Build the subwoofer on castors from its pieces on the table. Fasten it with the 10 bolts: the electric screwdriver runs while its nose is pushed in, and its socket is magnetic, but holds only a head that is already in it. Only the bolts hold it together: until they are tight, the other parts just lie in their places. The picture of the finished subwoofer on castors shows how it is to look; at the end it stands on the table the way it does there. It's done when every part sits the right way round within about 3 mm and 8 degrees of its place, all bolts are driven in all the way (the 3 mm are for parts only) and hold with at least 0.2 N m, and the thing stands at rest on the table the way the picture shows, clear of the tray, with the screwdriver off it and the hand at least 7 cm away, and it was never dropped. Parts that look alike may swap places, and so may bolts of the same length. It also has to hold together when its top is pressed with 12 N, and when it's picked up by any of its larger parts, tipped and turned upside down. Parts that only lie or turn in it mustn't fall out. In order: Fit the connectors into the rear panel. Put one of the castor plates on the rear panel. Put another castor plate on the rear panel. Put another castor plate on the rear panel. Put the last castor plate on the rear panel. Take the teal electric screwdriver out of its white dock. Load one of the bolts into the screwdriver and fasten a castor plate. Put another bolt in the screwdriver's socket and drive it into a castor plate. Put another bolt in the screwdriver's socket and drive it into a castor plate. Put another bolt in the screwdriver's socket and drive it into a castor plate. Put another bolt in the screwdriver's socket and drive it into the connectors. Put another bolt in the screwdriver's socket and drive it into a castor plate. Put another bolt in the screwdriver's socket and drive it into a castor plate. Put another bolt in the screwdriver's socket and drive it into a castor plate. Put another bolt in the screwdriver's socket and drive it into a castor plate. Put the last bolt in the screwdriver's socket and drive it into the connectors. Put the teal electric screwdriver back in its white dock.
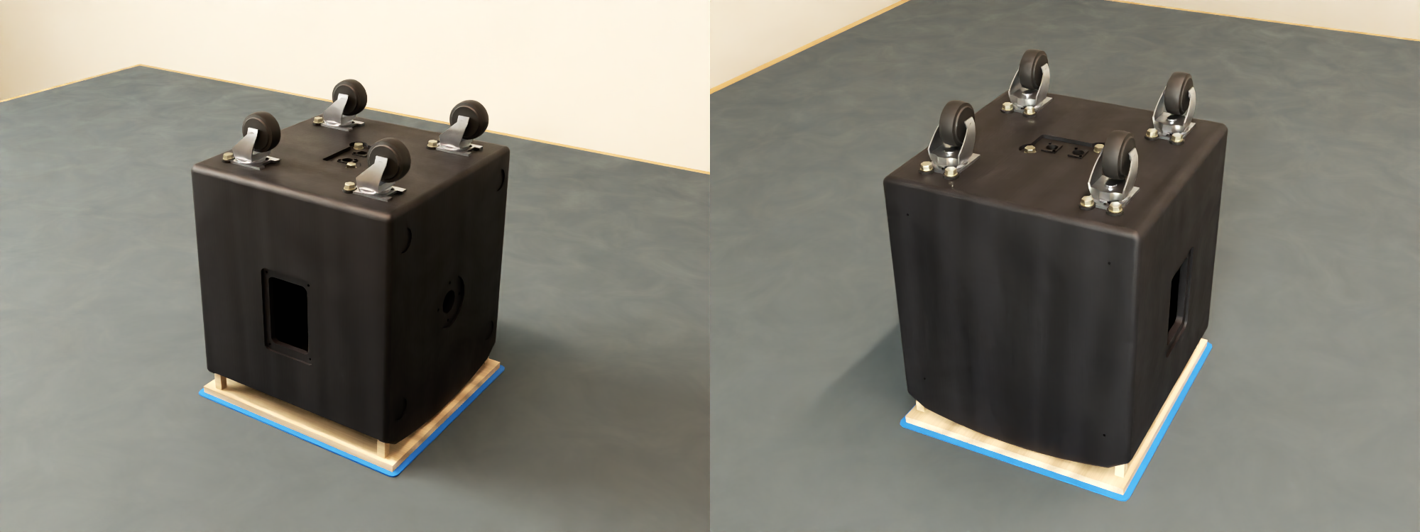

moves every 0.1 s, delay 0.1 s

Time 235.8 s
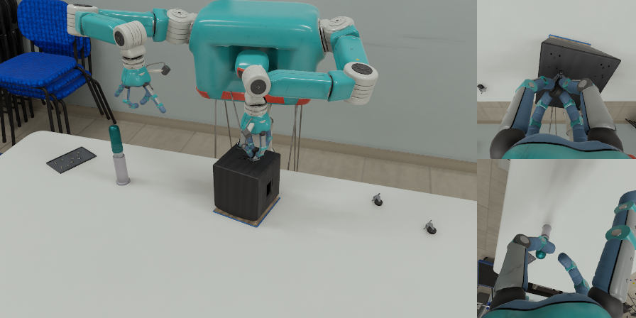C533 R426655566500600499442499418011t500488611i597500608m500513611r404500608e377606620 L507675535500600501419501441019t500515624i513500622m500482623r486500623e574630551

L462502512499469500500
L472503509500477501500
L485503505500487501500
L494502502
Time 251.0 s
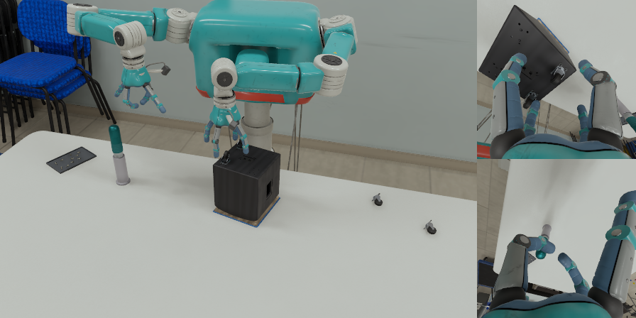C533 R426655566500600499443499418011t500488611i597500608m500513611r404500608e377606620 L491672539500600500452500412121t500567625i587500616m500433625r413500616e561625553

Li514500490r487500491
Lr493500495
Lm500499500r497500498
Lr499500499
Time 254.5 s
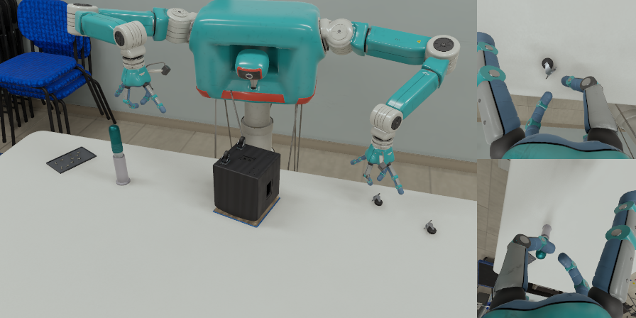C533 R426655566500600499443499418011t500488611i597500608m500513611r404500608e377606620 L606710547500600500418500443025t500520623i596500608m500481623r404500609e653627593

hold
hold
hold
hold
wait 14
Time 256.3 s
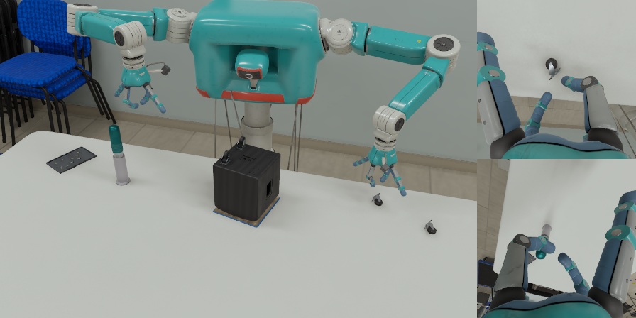C533 R426655566500600499443499418011t500488611i597500608m500513611r404500608e377606620 L607711547500600500418500443026t500520623i596500608m500480623r404500609e653627594

L500500500t500495500m500505500
L500503500
L500507501t500495500m500505500
L500512501t500495500m500506500
L501515501t500495500m500506500
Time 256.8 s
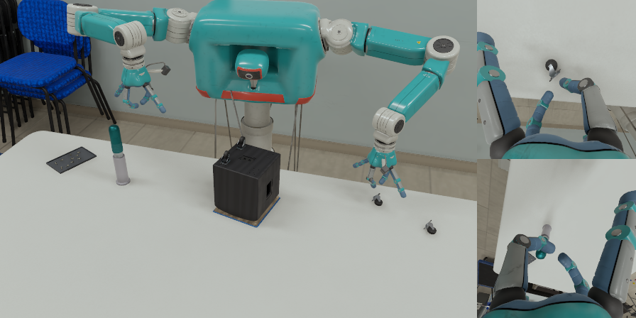C533 R426655566500600499443499418011t500488611i597500608m500513611r404500608e377606620 L607714547500600500418500443016t500514623i596500608m500485623r404500609e653629593

L501515501t500495500m500506500
L500511501t500496498i500500501m500507497
L500506501500499500500t500487492i497500503m500519488r502500502
L500503500t500480487i495500504m500527479r505500504
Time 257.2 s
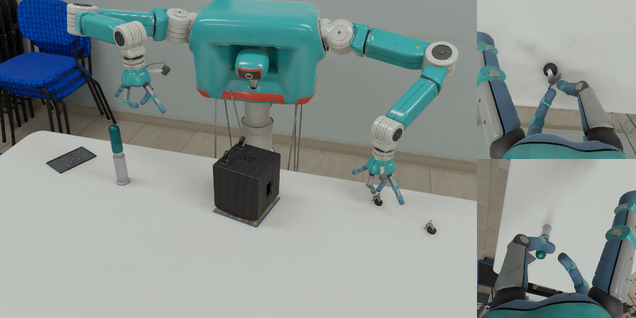C533 R426655566500600499443499418011t500488611i597500608m500513611r404500608e377606620 L607720547500600500418500443000t500506621i596500609m500495620r404500609e652632592

Lt500485490i493500506m500521484r507500505
Li493500505m500520485r506500504
Li495500503m500519486r505500504
Lt500487492i497500502m500518487r506500504
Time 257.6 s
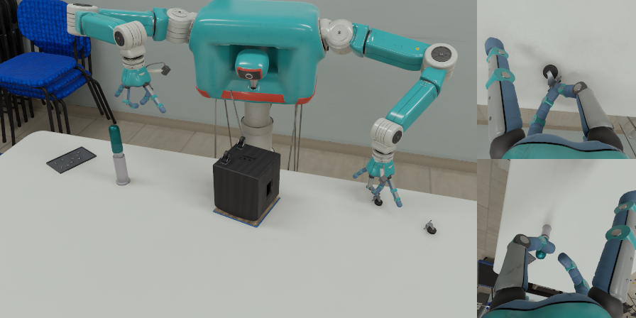C533 R426655566500600499443499418011t500488611i597500608m500513611r404500608e377606620 L607721547500600500418500443000t500504620i588500616m500497619r411500614e652633592

Lt500488492i494500503
Li494500503m500517488r505500503
Lt500489493i494500503m500516489r505500503
Lt500490494i494500503m500514491r505500503
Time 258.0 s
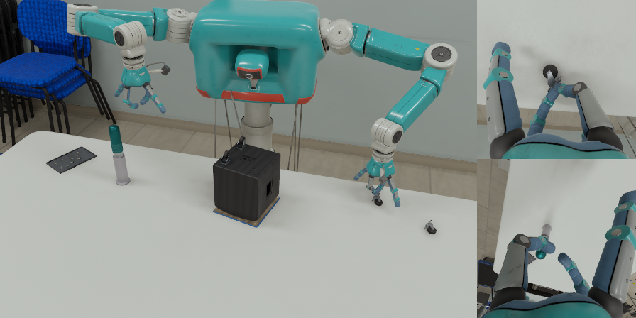C533 R426655566500600499443499418011t500488611i597500608m500513611r404500608e377606620 L607721547500600500418500443000t500504621i581500619m500497620r417500618e652633592

L500501501t500491494i495500503r504500502
L500503501t500492495i496500502m500513492
L500504501t500504502i515500491m500495503r484500489
L500503501i515500491r484500489
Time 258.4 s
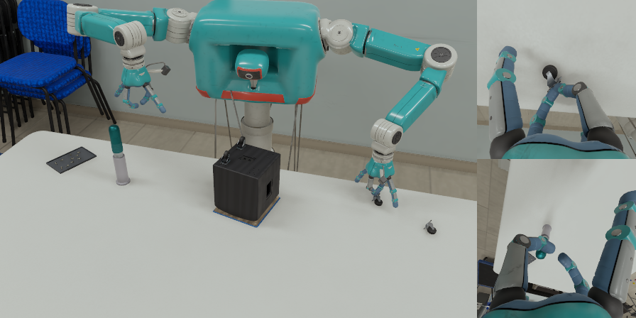C533 R426655566500600499443499418011t500488611i597500608m500513611r404500608e377606620 L607722547500600500418500443000t500505621i577500621m500496620r421500621e652634592

L500499501t500503502i513500492r486500490
L501499501t500502502i508500494r493500494
Lt500502502i506500495
Lm500496503
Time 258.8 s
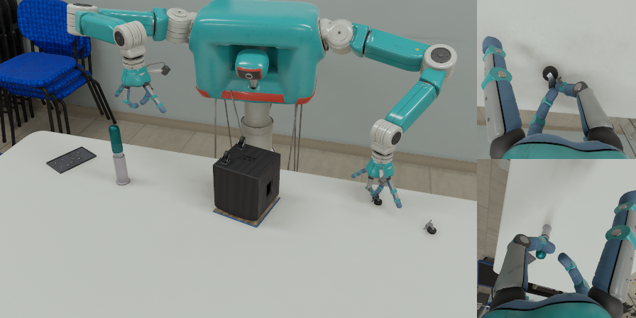C533 R426655566500600499443499418011t500488611i597500608m500513611r404500608e377606620 L607722547500600500418500443000t500507622i593500611m500494622r405500609e652634592

Li502500498m500496503
Lt500503501m500495502
Lt500503501m500495503
Lt500503501i502500498m500494503
Li503500497m500494503
hold
L500501502m500493503
L500501504
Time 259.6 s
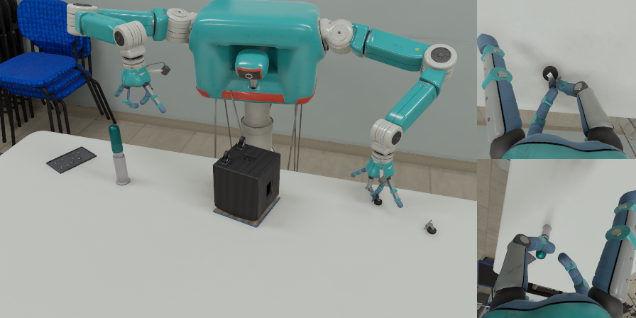C533 R426655566500600499443499418011t500488611i597500608m500513611r404500608e377606620 L607722547500600500418500443002t500509623i594500610m500494622r404500608e652634592

L499501505m500492504
L499502505
L499502505
L499503505
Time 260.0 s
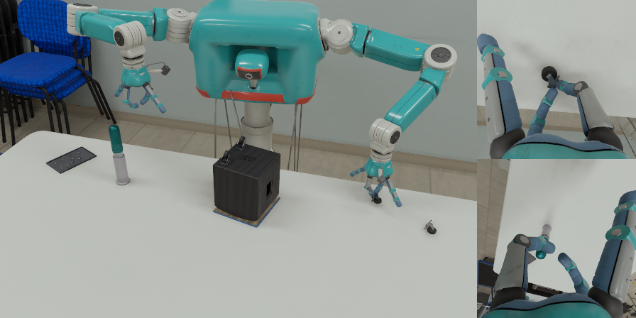C533 R426655566500600499443499418011t500488611i597500608m500513611r404500608e377606620 L606722548500600500418500443003t500509624i594500610m500493623r404500608e652634592

L499503505t500499500m500492504
L498504505
L499504505m500491503
L500504504t500499499m500491503
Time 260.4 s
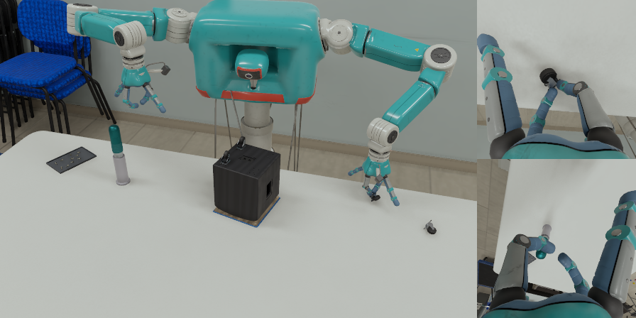C533 R426655566500600499443499418011t500488611i597500608m500513611r404500608e377606620 L604723550500600500418500443003t500509624i594500610m500493623r404500608e652634592

L500504502
L499503502m500498501
L499502503m500501500
L498501503m500504499
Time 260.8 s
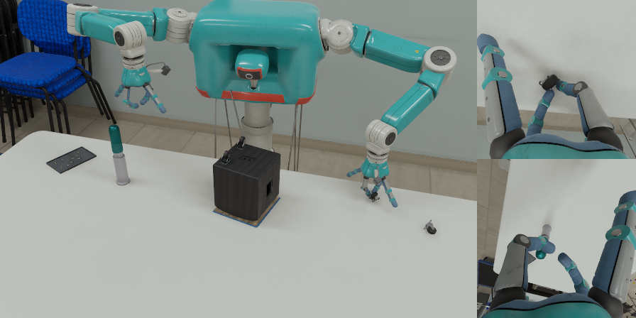C533 R426655566500600499443499418011t500488611i597500608m500513611r404500608e377606620 L604725551501600500418500443009t500508623i594500610m500486625r404500608e652636592

L498501503m500505498
L498500503
L497497504m500503499
L497494505
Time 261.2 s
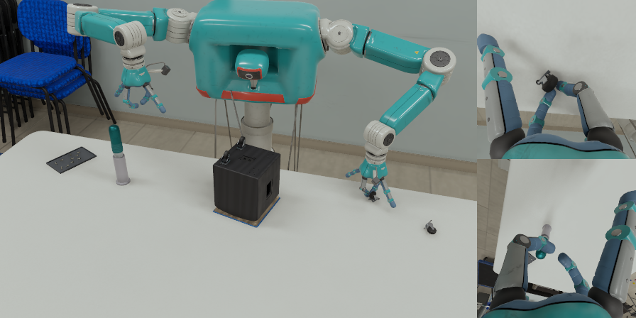C533 R426655566500600499443499418011t500488611i597500608m500513611r404500608e377606620 L603726552500600500418500443004t500508623i594500610m500490624r404500608e651636592

L497488505
L497482505
L498478504
L499476502
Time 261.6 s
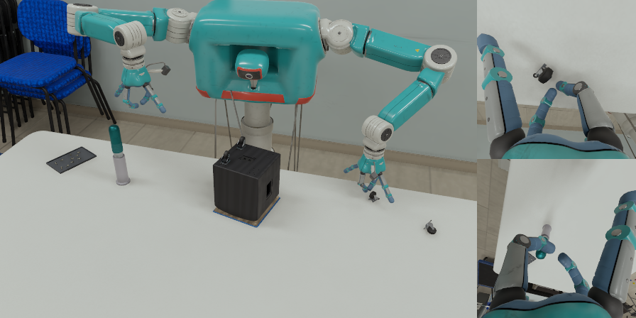C533 R426655566500600499443499418011t500488611i597500608m500513611r404500608e377606620 L602720554501600500418500443003t500508623i594500610m500492623r404500608e653632594

L499481501
L500490501
hold
hold
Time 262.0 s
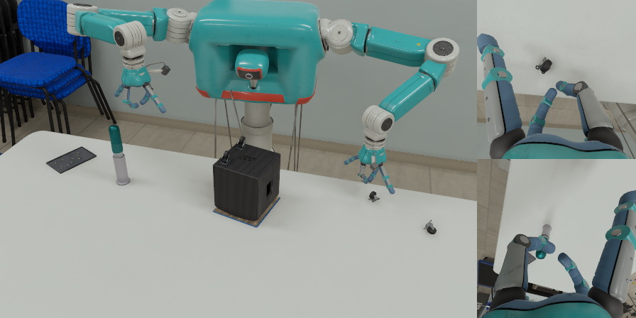C533 R426655566500600499443499418011t500488611i597500608m500513611r404500608e377606620 L601714554500600500418500443003t500508623i594500610m500492623r404500608e653629594

L500499500
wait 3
Lt500501501i501500499m500499500r501500501
Lt500513505i497500502m500487504r505500504
Lt500535507i490500507m500465506r512500509
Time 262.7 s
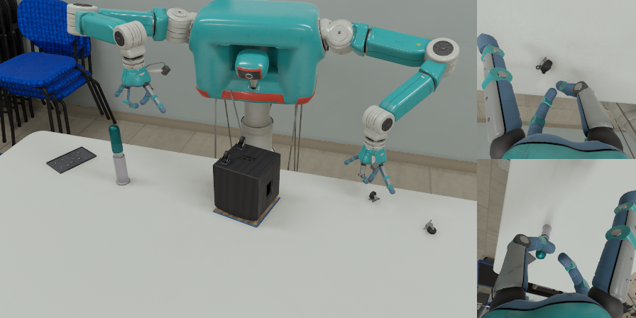C533 R426655566500600499443499418011t500488611i597500608m500513611r404500608e377606620 L601715554500600500418500443005t500509624i594500611m500491624r404500609e653630594

Lt500551502i483500510m500447502r519500512
Lt500550495i484500508m500449496r519500511
Li490500504m500465493
Li497500500
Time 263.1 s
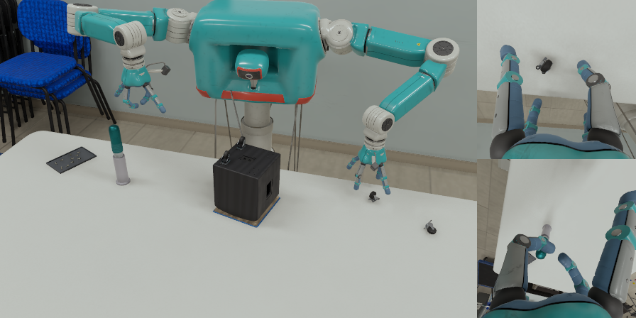C533 R426655566500600499443499418011t500488611i597500608m500513611r404500608e377606620 L601715554500600500418500443113t500564626i573500624m500438627r423500621e653630594

Li501500498
Li503500497
Li504500497m500499500
hold
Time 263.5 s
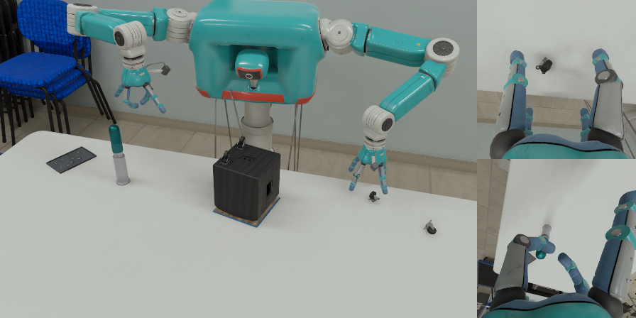C533 R426655566500600499443499418011t500488611i597500608m500513611r404500608e377606620 L601715554500600500418500443126t500573623i570500625m500427623r427500623e653630594

hold
Lt500498500i500500499m500502500r502500500
L500498500500497500500t500490500i490500500m500510500r511500500
L501498499500491500500t500488500i488500500m500512500r512500500
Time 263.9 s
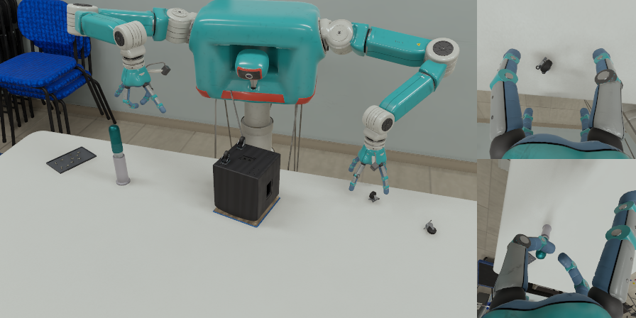C533 R426655566500600499443499418011t500488611i597500608m500513611r404500608e377606620 L601715554500600500418500442126t500571623i571500623m500429624r429500623e653630594

L502499498500481500500t500490500i489500500m500511500r511500500
L502499497500472500500t500493500i490500500m500510500r511500500
L502498497500466500500t500494500i489500500m500510500r512500500
L502498496500463500500t500495500i489500500m500510500r512500500
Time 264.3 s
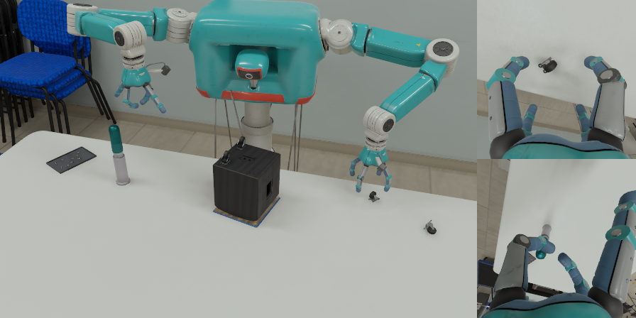C533 R426655566500600499443499418011t500488611i597500608m500513611r404500608e377606620 L602715553500600500441500419101t500558624i556500624m500443624r444500623e653630594

L502498496500462500500t500494500i489500500m500510500r512500500
L502498496500462500500t500493500i489500500m500511500r512500500
L502499496500462500500t500492500i489500500m500511500r512500500
L502499496500462500500t500492500i488500500m500512500r512500500e499501498
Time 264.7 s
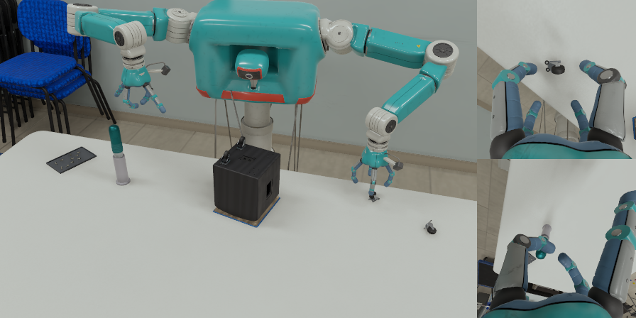C533 R426655566500600499443499418011t500488611i597500608m500513611r404500608e377606620 L603715551500600500494500400081t500550624i543500624m500456624r458500623e653632594

L502499496500463500500t500492500i488500500m500512500r511500500
L502498496500465500500t500491500i494500500m500508500r506500500
L501498497500472500500t500488499i494500499m500506499r504500499
L501498499500481500500t500488499m500504499
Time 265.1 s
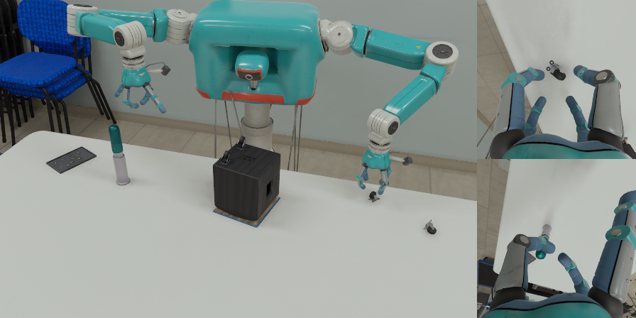C533 R426655566500600499443499418011t500488611i597500608m500513611r404500608e377606620 L604715549500600500546500411059t500539624i532500624m500468624r469500623e653633594

L501498499500490500500t500494498i488500497m500511497r511500497
Lt500485495i474500489m500527489r526500490
Lt500475488i463500478m500537478r537500478
Lt500504502i509500503m500492503r491500503
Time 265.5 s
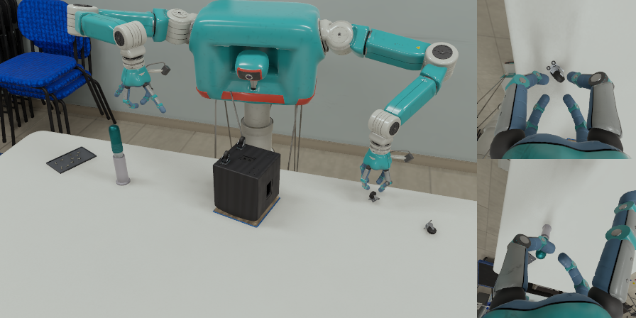C533 R426655566500600499442499418011t500488611i597500608m500513611r404500608e377606620 L604715548500600500557501418024t500524620i514500617m500486618r486500618e653633594

Lt500510505m500479509
hold
Lt500504502
hold
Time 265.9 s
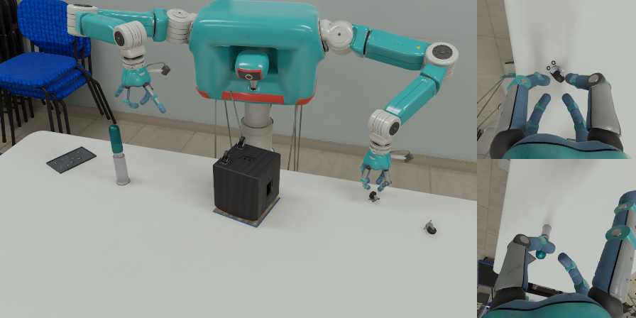C533 R426655566500600499442499418011t500488611i597500608m500513611r404500608e377606620 L604715548500600500557501418041t500528623i526500623m500474623r474500623e653633594

hold
hold
hold
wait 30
L501501500500499500500
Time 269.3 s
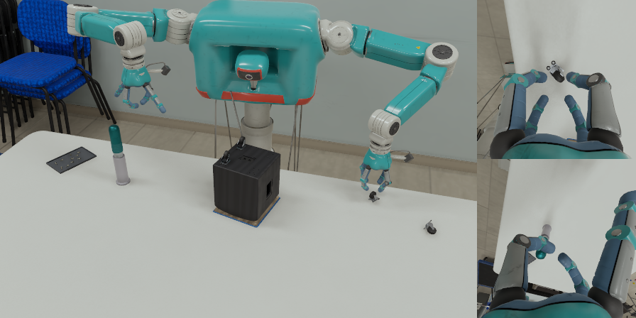C533 R426655566500600499443499418011t500488611i597500608m500513611r404500608e377606620 L604715548500600500557501418044t500529623i528500623m500472623r472500623e653633594

L501504500500498500500
L502509499500497500500
L503513499500497500500
L502514499500497500500
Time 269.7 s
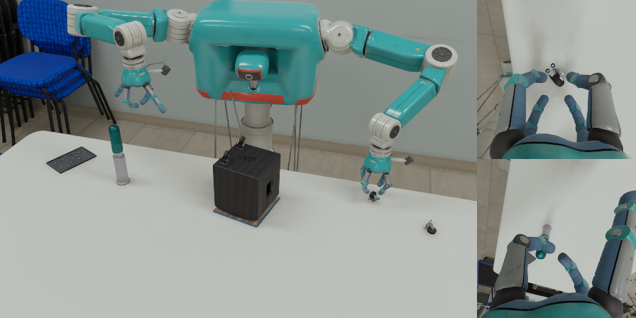C533 R426655566500600499443499418011t500488611i597500608m500513611r404500608e377606620 L605719548500600501560501420044t500529623i528500623m500472623r472500623e652636594

L501513500
L500509500
L500505500
hold
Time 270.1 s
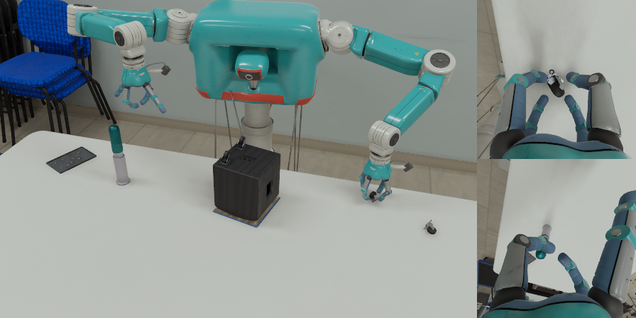C533 R426655566500600499443499418011t500488611i597500608m500513611r404500608e377606620 L605724547500600501561501421044t500529623i528500623m500472623r472500623e652639593

hold
Lt500496500i497500500m500503500r503500500
Lt500495500i495500500m500505500r505500500
L500499500t500495500
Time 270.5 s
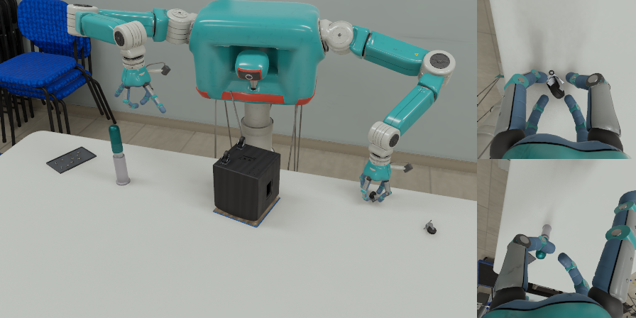C533 R426655566500600499443499418011t500488611i597500608m500513611r404500608e377606620 L605724547500600501561501421039t500526623i526500623m500474623r474500623e652639593

Lt500495500i495500500m500505500r505500500
Lt500495500i495500500m500505500r505500500
L500498501t500495500i495500500m500505500r505500500
Lt500495500i495500500m500505500r505500500
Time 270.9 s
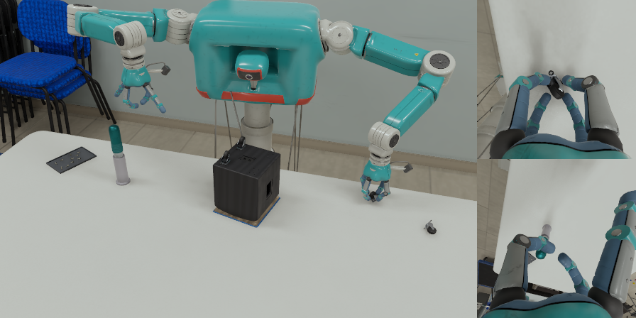C533 R426655566500600499443499418011t500488611i597500608m500513611r404500608e377606620 L605724547500600501561501421027t500520623i521500623m500479623r479500623e652639593

Lt500495500i495500500m500505500r505500500
Lt500495500i495500500m500505500r505500500
Lt500495500i495500500m500505500r501500500
Lt500500499i500500499m500505500
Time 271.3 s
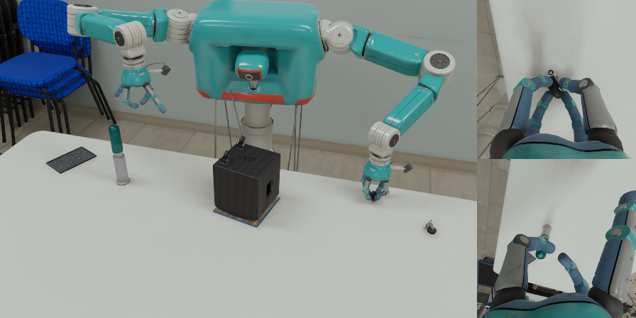C533 R426655566500600499443499418011t500488611i597500608m500513611r404500608e377606620 L605724547500600501561501421017t500515624i517500624m500485623r482500624e652639593

Lt500498499i497500499m500501500r503500499
Lt500494497i492500496m500506497r509500496
L500497500t500489496i486500494m500511494r514500494
L500496500t500488494i483500491m500515491r517500491
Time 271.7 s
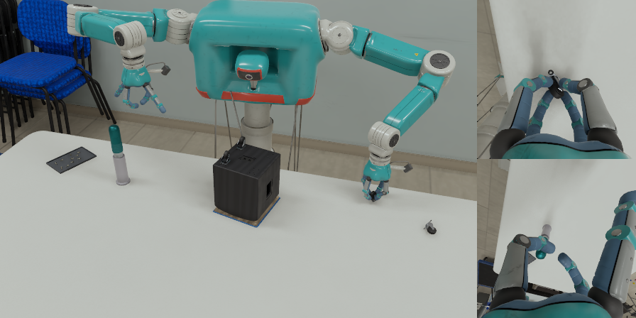C533 R426655566500600499443499418011t500488611i597500608m500513611r404500608e377606620 L605724547500600501561501421015t500514623i516500623m500486623r483500623e652639593

L500493500
L500491501i484500492m500514492r516500492
L500489500
L501489500
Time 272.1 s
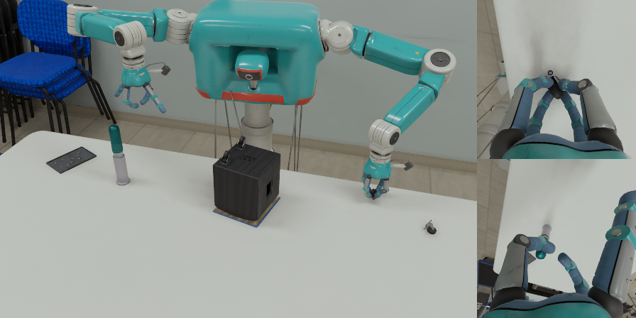C533 R426655566500600499443499418011t500488611i597500608m500513611r404500608e377606620 L605721547500600501561501421014t500514623i516500623m500486623r483500623e652637593

L501492500
hold
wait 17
L499497501
L495493501499505500500
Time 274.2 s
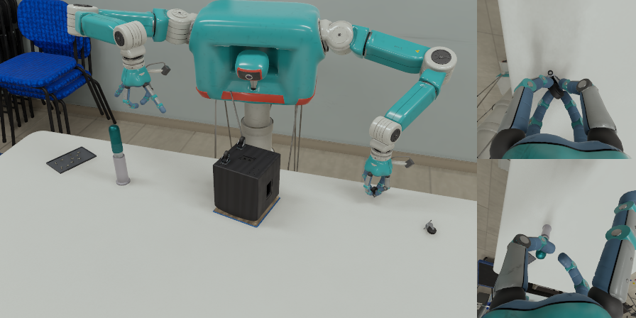C533 R426655566500600499443499418011t500488611i597500608m500513611r404500608e377606620 L605720547500600501561501421014t500514623i516500623m500486623r483500623e652636594

L490487500499511500500
L482478500500520500500
L475470500500528500500
L470466502500534500500
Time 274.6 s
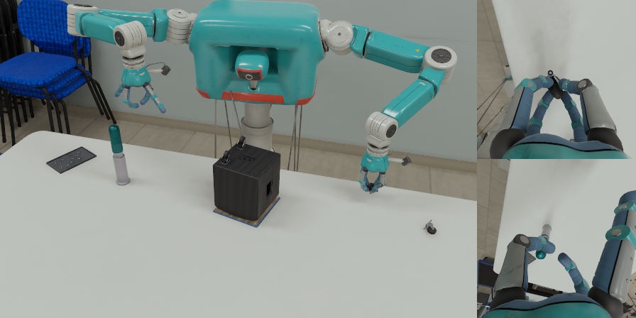C533 R426655566500600499443499418011t500488611i597500608m500513611r404500608e377606620 L599713547500600500542500409014t500514623i516500623m500486623r483500623e651634591

L468465503500536500500
L468465502500537500500e488492481
L468465501500537500500
L468465502500536500500
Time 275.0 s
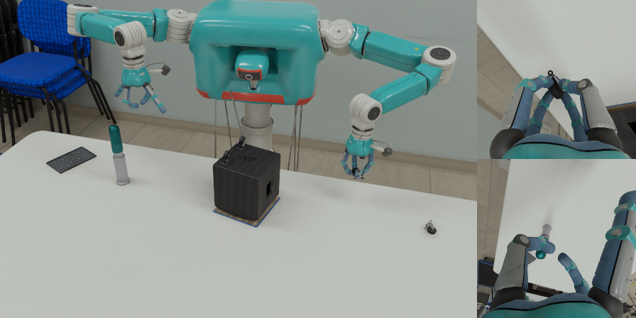C533 R426655566500600499443499418011t500488611i597500608m500513611r404500608e377607620 L584697547500600500482500402014t500514623i516500623m500486622r483500623e646631583

L468464502500536500500i484501492r516501492
L467463501500537500500i484501492r516501492
L466464500500537500500i484501492r516501492
L464469500500537500500i484501492r516501492
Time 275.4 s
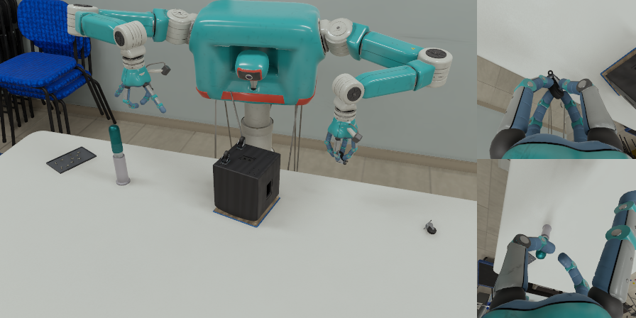C533 R426655566500600499443499418011t500488611i597500608m500513611r404500608e377607620 L571683548500600500438500421014t500514623i516500623m500486622r483500623e637629573

L462476501500537500500i484501492r516501492
L458484502500536500500i484501492r516501492
L455491503500536500500i484501492r516501492
L454495503500537500500i484501492r516501492
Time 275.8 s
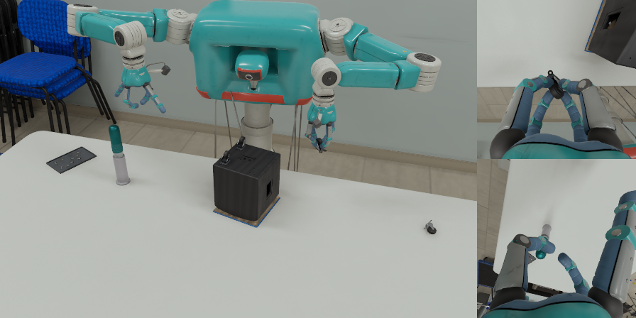C533 R426655566500600499442499418011t500488611i597500608m500513611r404500608e377607620 L554675548500600500406500466014t500514623i516500623m500486622r483500623e622630561

L454497503500537501500i484501492r516501492
L454498502500536501500i484501492r516501492
L456499501500535500500i484501492m500514493r516501492
L462501501500530500500i484501492r516501492
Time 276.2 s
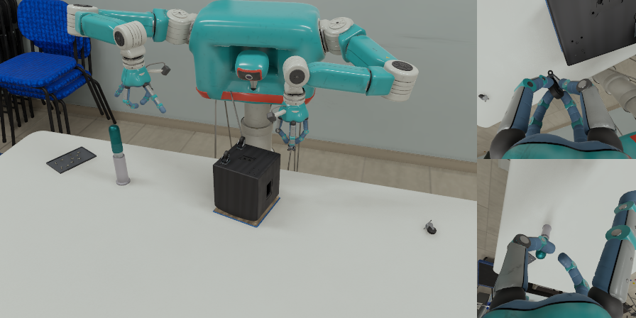C533 R426655566500600499442499418011t500488611i597500608m500513611r404500608e377607620 L534674548500600500402500520014t500514623i516500623m500486622r483500623e603631553

L471504501500522501500i484501492r516501492
L484504501499513501500i484501492r516501492
L494503501499506500500i484501492r516501492
L498501501i484501492r516501492
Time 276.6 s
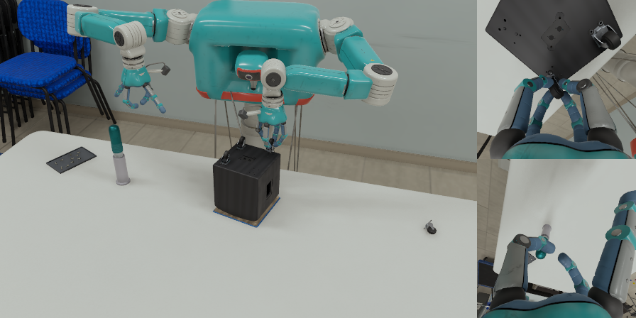C533 R426655566500600499443499418011t500488611i597500608m500513611r404500608e377607620 L523677548500600500412500548014t500514623i516500623m500486622r483500623e594632552

Li484501492r516501492
Li484501492r516501492
Li484501492r516501492
Li484501492r516501492
Li485501492r516501492
Li485501492r516501492
